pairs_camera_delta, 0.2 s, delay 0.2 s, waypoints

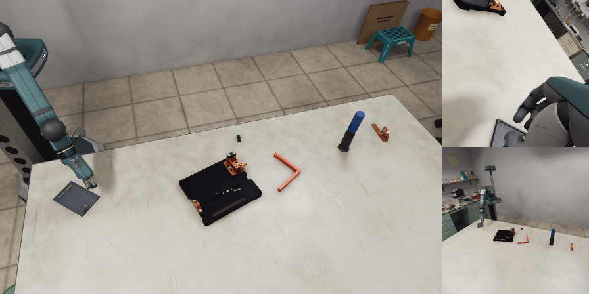R -489 137 1175, -7 67 74, 70 56 -44, 8, tips 18 31 106, 18 63 108, 7 44 74. Base. Camera 1047, 0 -65 -76

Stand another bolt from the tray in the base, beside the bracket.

position x=-80 y=+5 z=+21 rotation rx=-2.9 ry=-9.7 rz=-0.2 grip=-1 thumb thumb_x=-1 thumb_y=+1 thumb_z=+1 index index_x=+0 index_y=+0 index_z=+1 middle middle_x=+0 middle_y=+0 middle_z=-1 | base forward=-1 left=+0 turn_left=+0.0
